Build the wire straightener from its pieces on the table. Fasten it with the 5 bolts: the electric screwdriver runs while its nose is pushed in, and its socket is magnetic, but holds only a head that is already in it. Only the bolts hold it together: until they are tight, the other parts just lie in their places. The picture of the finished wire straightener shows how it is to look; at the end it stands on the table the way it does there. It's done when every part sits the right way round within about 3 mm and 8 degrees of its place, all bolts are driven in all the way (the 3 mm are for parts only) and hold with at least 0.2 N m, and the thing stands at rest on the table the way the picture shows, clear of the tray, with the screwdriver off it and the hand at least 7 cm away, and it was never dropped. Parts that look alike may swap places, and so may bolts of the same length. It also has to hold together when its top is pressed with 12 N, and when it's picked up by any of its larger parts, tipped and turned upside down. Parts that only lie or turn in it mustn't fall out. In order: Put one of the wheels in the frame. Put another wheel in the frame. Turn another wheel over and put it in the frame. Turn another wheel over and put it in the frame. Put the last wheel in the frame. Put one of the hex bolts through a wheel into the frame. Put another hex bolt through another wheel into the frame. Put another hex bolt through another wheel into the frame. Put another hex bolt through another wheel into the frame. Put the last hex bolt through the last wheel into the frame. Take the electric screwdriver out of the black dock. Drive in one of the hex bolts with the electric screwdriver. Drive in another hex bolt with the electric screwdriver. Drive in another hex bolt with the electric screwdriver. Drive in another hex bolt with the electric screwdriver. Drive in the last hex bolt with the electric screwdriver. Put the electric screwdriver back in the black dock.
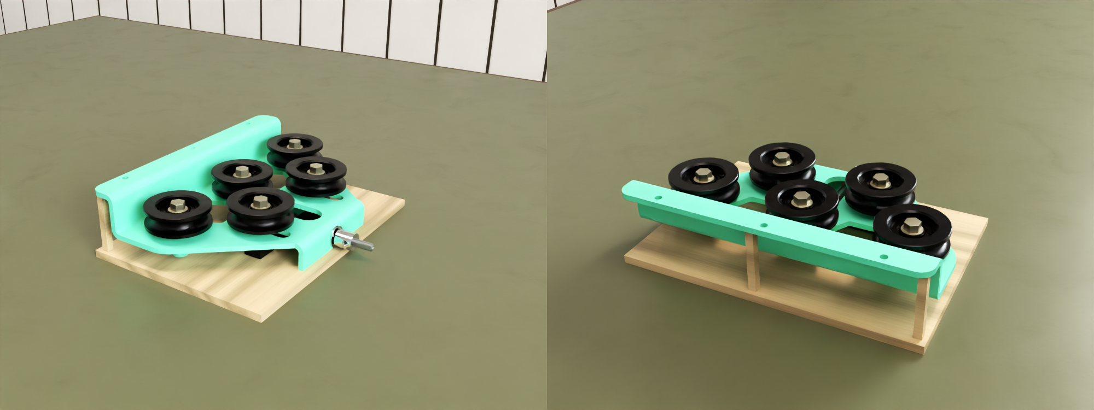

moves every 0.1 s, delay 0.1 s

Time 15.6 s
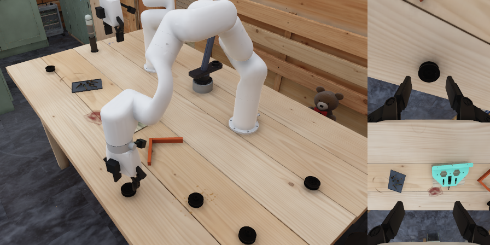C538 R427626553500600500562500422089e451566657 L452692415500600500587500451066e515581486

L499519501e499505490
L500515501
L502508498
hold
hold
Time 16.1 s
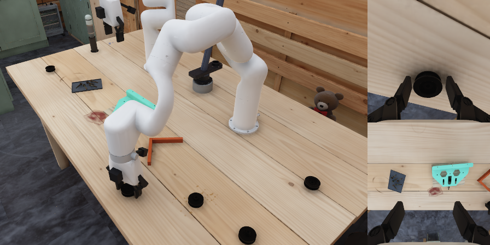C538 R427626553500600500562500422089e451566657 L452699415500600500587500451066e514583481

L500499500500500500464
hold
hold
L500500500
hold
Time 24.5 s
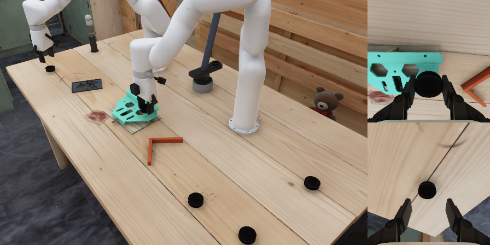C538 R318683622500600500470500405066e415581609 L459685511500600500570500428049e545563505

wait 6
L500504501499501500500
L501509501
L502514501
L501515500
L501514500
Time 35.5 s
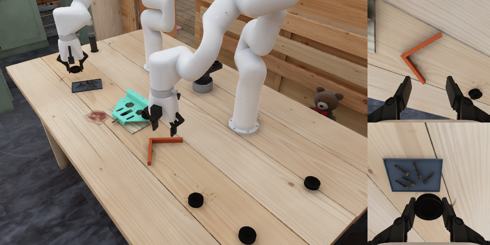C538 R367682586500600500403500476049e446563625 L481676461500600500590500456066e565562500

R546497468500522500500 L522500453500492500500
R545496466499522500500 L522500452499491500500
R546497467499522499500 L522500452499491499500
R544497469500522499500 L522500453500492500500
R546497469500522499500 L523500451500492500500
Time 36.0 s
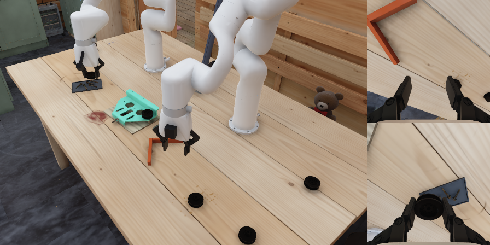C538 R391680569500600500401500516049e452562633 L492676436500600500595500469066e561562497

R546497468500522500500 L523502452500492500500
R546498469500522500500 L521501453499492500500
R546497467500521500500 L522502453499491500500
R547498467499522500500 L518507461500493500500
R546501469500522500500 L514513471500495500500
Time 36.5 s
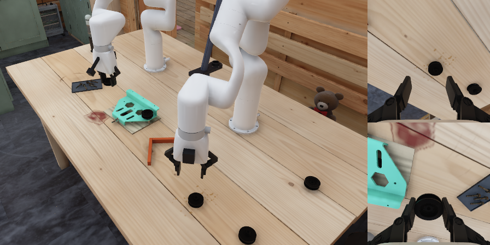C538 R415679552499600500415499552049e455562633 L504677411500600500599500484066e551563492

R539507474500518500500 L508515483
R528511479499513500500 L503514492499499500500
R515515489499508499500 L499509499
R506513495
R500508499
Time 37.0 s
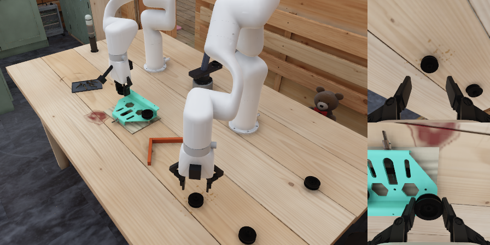C538 R430684542500600500431499572049e455562624 L507683405500600500599500487066e542566487

hold
hold
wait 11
R500500500
R500505500
R499510500
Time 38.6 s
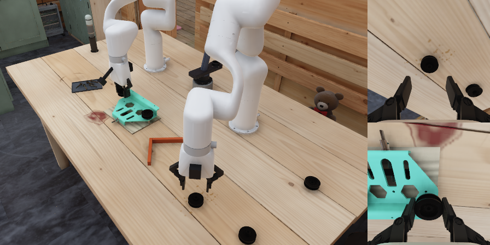C538 R430686541500600500431500572049e455562623 L507683405500600500599500487066e542566487

R499515500
R498516499500500500500
R499513499
R499507499
hold
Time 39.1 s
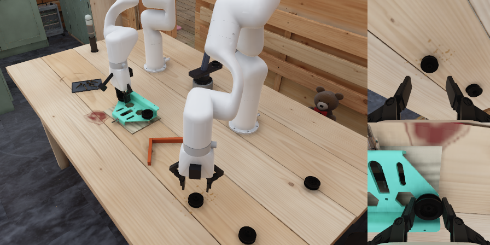C538 R430693541500600501431500572049e454564616 L507683405500600500599500487066e542566487

hold
hold
hold
R500500500
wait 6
L500505501
L500511501
L501520502
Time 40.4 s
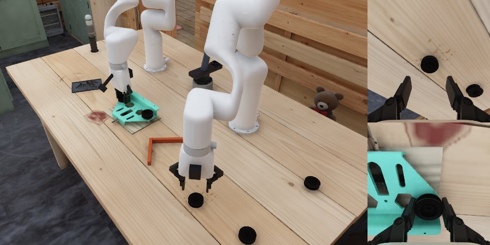C538 R430693541500600500431500572049e454564616 L507684405500600500599500487066e542566487

L502525502
L502528503
L501526502
L501520500
L500515501
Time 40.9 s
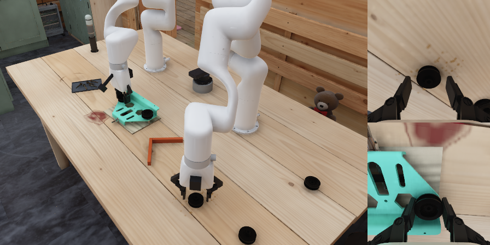C538 R430693541500600500431500572049e454564616 L507697406500600501599500487066e535570483

L500509500
hold
hold
L500499500500500500464
hold
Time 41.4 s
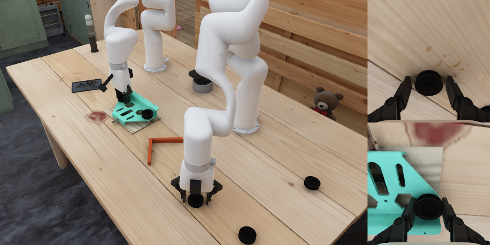C538 R430693541500600500431500572049e454564616 L507700406500600500599500487066e533571481

hold
hold
hold
hold
hold
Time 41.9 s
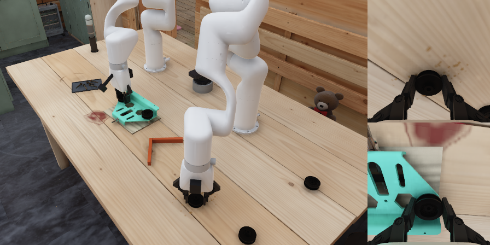C538 R430693541500600500431500572049e454564616 L507700406500600500599500487049e533571481

hold
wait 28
R500500500500500500515
R500500500500500500508
hold
hold
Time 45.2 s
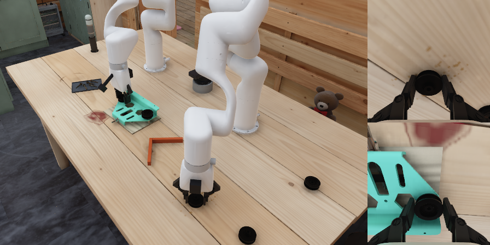C538 R430693541500600500431500572058e454564616 L507700406500600500599500487049e533571481

R500498500 L500498500
R500492501 L500493499
R500482500498500499500 L497483501503498502500
R501471498495501496500 L494471506508494507500
R504464493490501491509 L492463512514491510500
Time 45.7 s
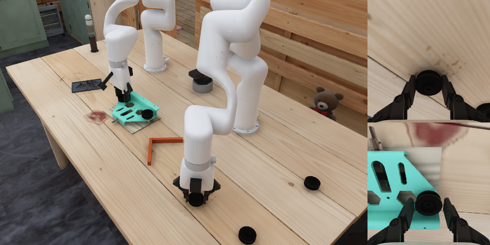C538 R430690541500600499431501572057e454563619 L507697406499600502599501488049e535570482

R509462484483501486500e501497533 L489462521519489513500
R514462477478502481500 L483462529523488514500
R517465471475502477500 L480465535526487514500
R519466466472502475500 L476465538527487514500
R521467460471502475500 L475466540527488513500
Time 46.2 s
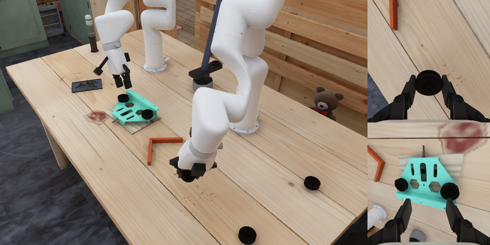C538 R435671532525592469438540567066e455562634 L501679418476592531597521512049e545566485

R522468458471502475500 L476469540527489511500
R523467456472501475500 L477470541527490510500
R522466456472501475500 L477470542527492510500
R523465455471501474500 L477470543527492509500
R521470458472502475500 L478472543528493508500
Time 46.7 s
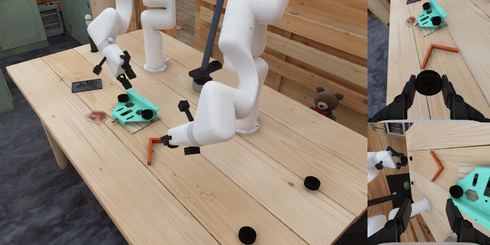C538 R447653511556547432469588535066e453562626 L488662439452563561587526542049e548565486

R519474462475501478500 L478472541528494508500
R517481467481501483500 L479472541528496508500
R517488471490501491500 L479471540529497508500
R518493475 L479473540529497507500
R515497481 L480479535524498505500
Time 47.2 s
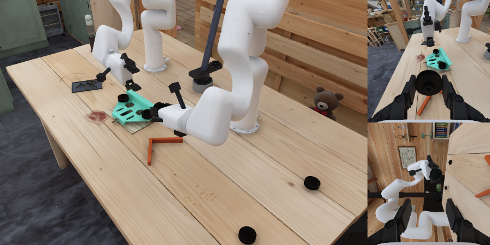C538 R456641492562501422500600501066e454566607 L477648460440523577580511559049e548565486

R508502489 L481485531516499504500
R504501495 L482490528508500502500
R501500498 L484494524
L488497517
L492499511
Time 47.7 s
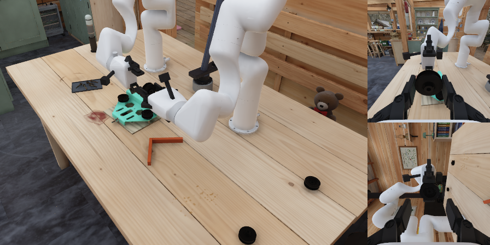C538 R460640486562500422500600500066e455567604 L468640476438500579579500562049e547565488

L496499505
hold
hold
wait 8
R501500499
R504500496
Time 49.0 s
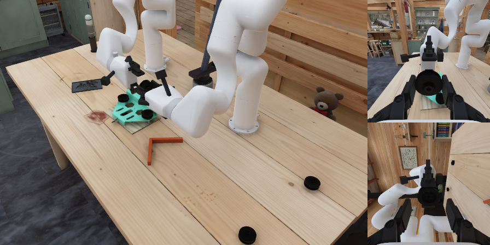C538 R460641486562500422500600500066e455567604 L466640479438500578578500562049e548564489

R507500493
R510500489
R510500487
R510500487
R506501491e506503493
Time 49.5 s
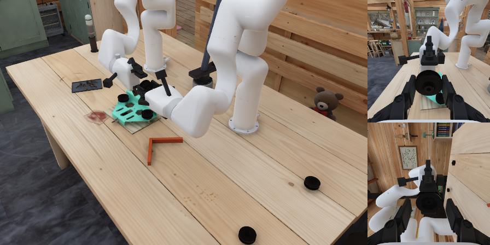C538 R464640482562500422500600500066e456568602 L466640479438500578578500562049e548564489

R503500495
R501500498
hold
hold
R500500500500500500464
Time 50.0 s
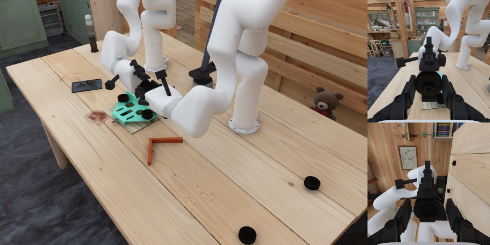C538 R466641479562500422500600500066e458569600 L466640479438500578578500562049e548564489

hold
hold
hold
hold
hold
hold
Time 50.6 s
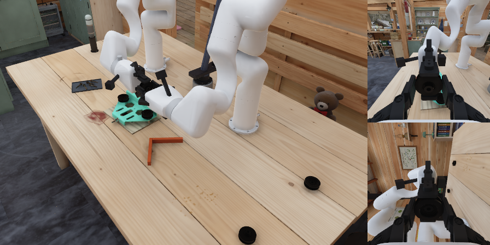C538 R466641479562500422500600500049e458569600 L466640479438500578578500562049e548564489

hold
hold
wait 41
L500499500501500500517
hold
hold
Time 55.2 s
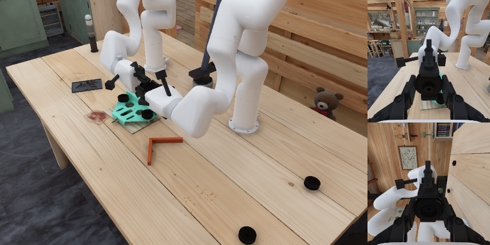C538 R466641479562500422500600500049e458569600 L466640479438500578578500562051e548564489

hold
hold
R498498503 L502501498
R494498507 L506500493
R489503515505500504500 L512500484499500499500
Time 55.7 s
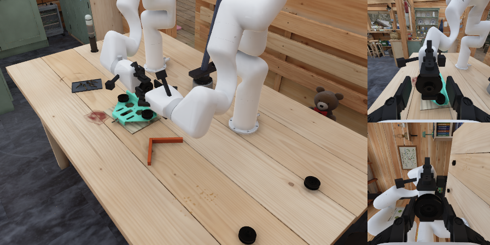C538 R465641480562500422500600500049e458569600 L466640478438500579579499562066e548564489

R486509523513500512500 L519501477498500496500
R486516529520499519500 L525505469496499490500
R488524530525499522500 L529509463493499485500
R486530533527499524500 L531512457491499481500
R485533534528499525500 L531515457491498479500
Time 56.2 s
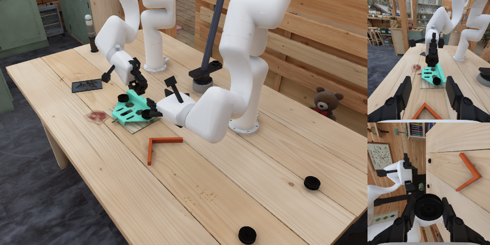C538 R459649493558539428475592530049e456564614 L478643463438515577577492564066e550564487

R483533535528499526500 L531516456490497478500
R485533535528498526500 L532517456490497478500
R485531535528498525500 L531516457490496479500
R486531533528498524500 L530517459490495480500
R486532534528498525500 L531517457489495480500
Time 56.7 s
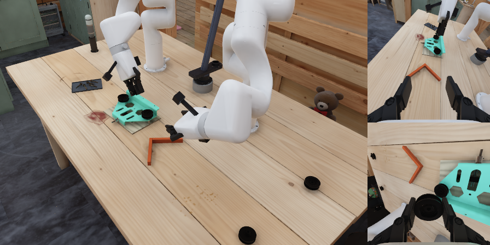C538 R451666512531587462441549565049e456562622 L494651441446550567566476571066e552564486

R487533533528498524500 L531518458489495481500e493502495
R488532528524498520500 L532517457489493481500
R491529520516499513500 L531516459489492481500
R494524512508500506500 L530517459488492481500
R498519506 L531519457488492482500
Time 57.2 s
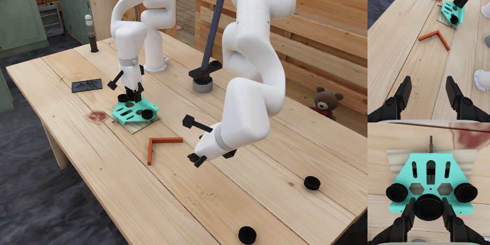C538 R445682525501600499431501573049e458564615 L510660418460577549547471583066e549566483

R499511502 L530518458488492483500
L532517457487491483500
L532516457486490484500
R500500500 L531517457486490485500
L531517456485490485500e485507491
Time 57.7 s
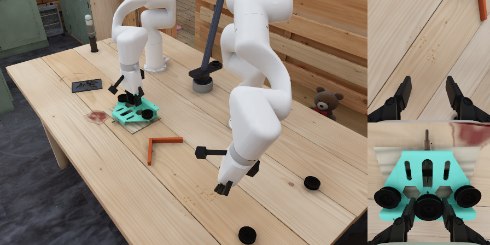C538 R444686526500600500431500573049e459565611 L525668398478593528527479594066e546568479

L531518459485490485500
L527519464486491487500
L520521473489493491500
L512521483493496494500
L506519493
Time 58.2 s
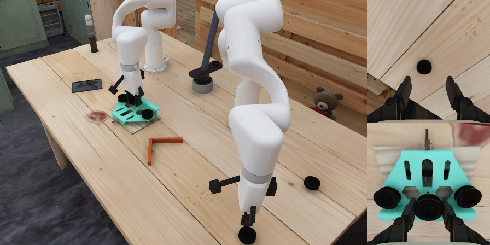C538 R444687527500600500431500573049e459565611 L541678377498600502507499600066e539572473

L501513498
hold
hold
R500499500
hold
